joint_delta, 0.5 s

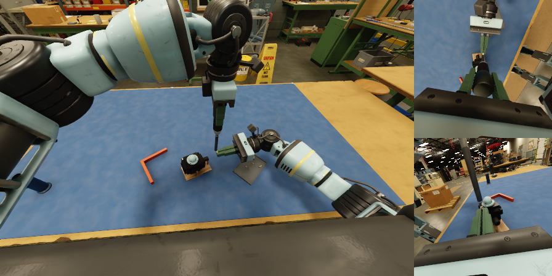R joints 58 34 -48 81 -48 67 -91, 478 -77 885, -14 98 -11, 99 14 0, 2. L joints 123 1 -83 78 -82 99 -12, 475 -60 1080, 1 0 -100, -100 0 -1, 35. Torso joints 439. Base. Head -4 50. Camera 173 -5 1346, 64 -5 -77, -7 -100 0

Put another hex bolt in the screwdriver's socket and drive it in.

R501496497503496496504498 L500500500500500500500465 B500500500
